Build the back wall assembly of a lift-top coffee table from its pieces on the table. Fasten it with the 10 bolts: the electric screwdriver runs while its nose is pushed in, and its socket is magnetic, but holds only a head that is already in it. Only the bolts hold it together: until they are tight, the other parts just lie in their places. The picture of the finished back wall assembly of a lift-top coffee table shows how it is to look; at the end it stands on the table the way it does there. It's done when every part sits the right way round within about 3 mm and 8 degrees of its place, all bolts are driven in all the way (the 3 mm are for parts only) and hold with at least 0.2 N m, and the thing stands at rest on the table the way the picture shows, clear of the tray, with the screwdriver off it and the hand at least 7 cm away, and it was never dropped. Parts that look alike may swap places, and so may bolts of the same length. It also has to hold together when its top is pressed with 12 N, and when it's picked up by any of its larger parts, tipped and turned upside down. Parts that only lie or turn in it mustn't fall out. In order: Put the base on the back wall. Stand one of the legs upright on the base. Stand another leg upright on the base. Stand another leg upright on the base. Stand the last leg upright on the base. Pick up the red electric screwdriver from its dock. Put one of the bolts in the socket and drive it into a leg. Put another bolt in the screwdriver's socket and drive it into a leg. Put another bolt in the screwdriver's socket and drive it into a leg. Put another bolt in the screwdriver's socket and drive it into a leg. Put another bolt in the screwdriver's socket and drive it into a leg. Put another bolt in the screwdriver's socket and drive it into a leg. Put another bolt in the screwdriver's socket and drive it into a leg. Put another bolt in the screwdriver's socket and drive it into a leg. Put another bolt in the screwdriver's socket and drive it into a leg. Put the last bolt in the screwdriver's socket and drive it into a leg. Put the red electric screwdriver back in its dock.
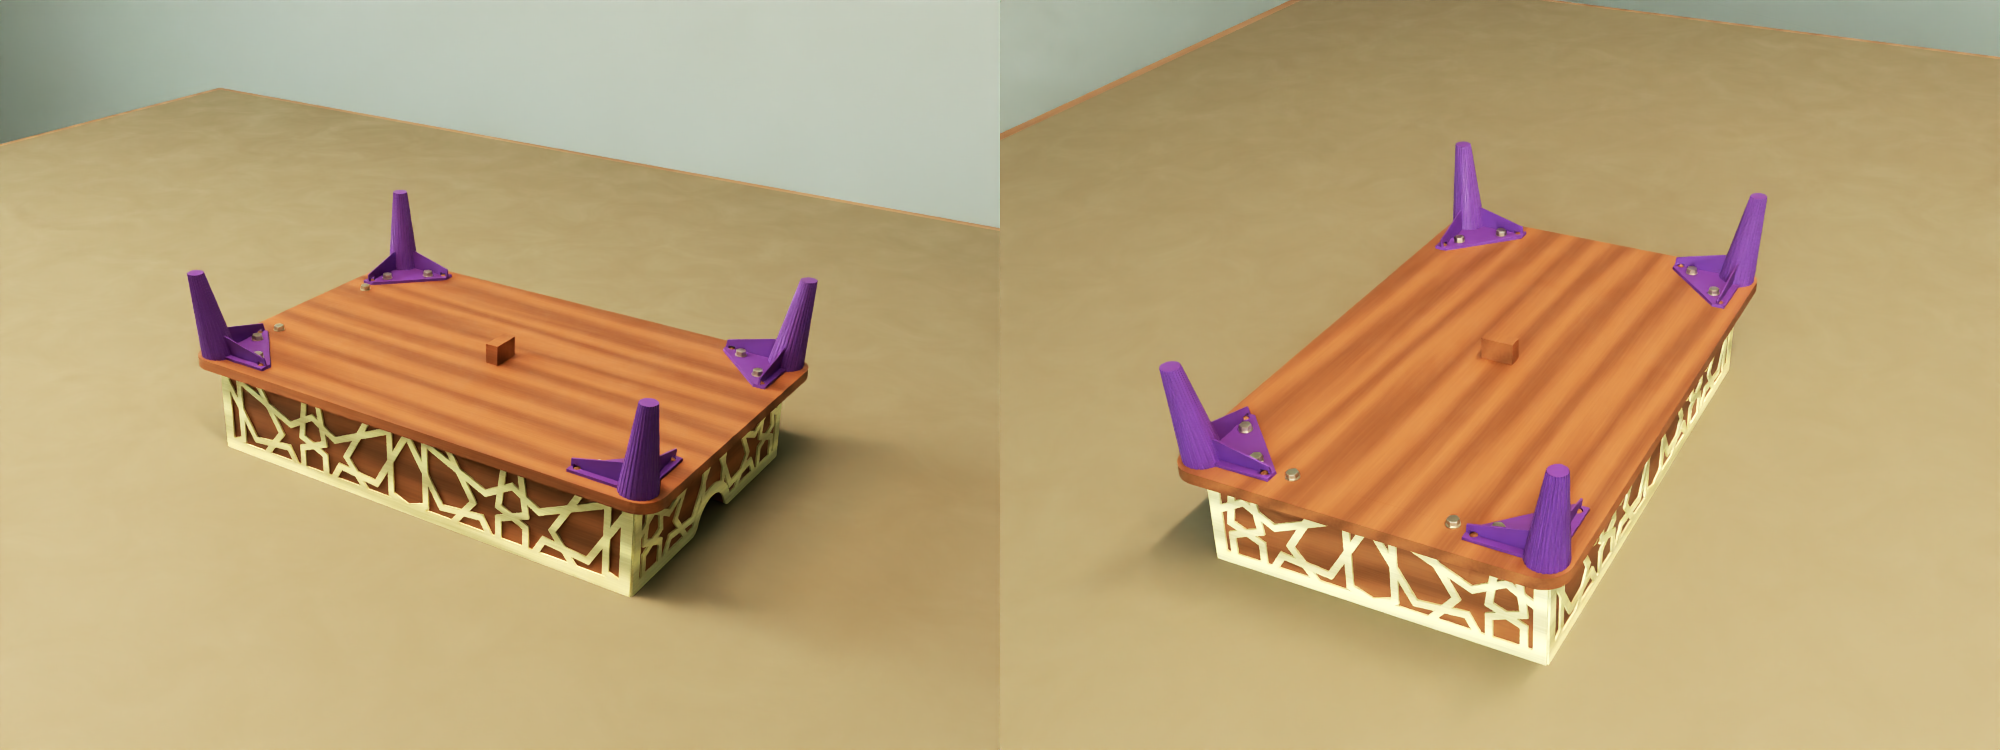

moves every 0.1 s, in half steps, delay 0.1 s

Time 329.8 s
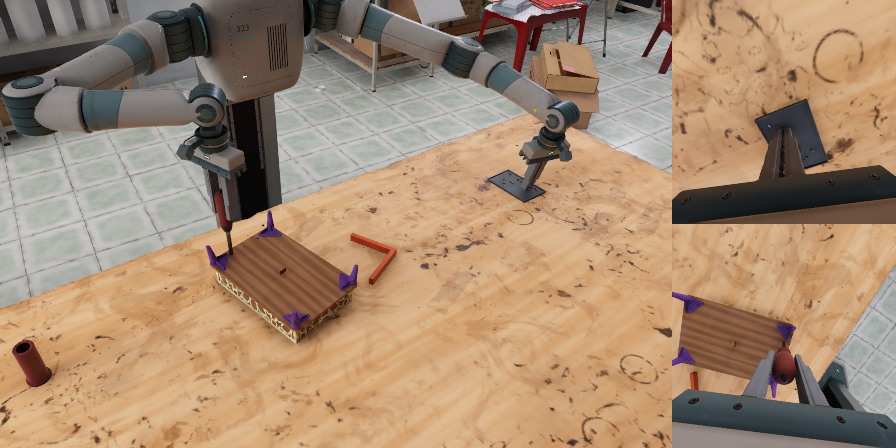C538 R436687497500600500419500559035e351619496 L644731589492598520406499466004e592648637

L498500503476500492500
L497502508472500491500
L497500508473500492500
hold
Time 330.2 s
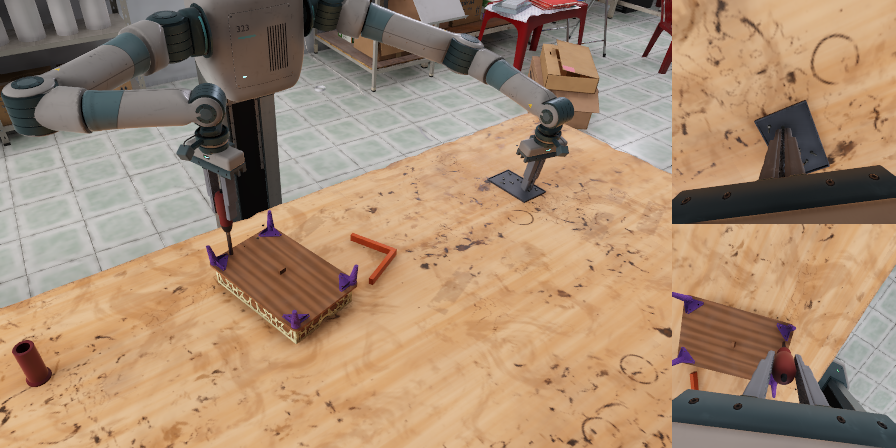C538 R436687497500600500419500559035e351619496 L644731589496599511406500466004e594648647

L497496500490500497500
R496508502
hold
hold
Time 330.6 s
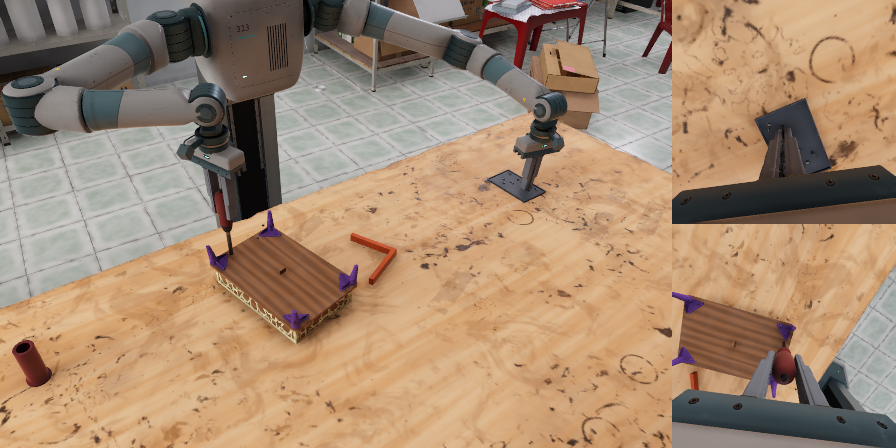C538 R436687497500600500419500559035e351619496 L643731589499600503406500466004e594648655

hold
hold
L497500500
L497504500
